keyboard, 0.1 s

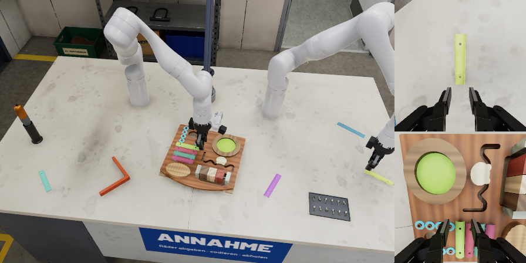R 25 1024 838, 3 100 0, -28 0 -96, 40. L 707 1042 742, 0 100 0, -59 0 -80, 33. Camera 1103, 0 75 66, 100 0 0

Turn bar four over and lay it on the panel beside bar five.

L> f8
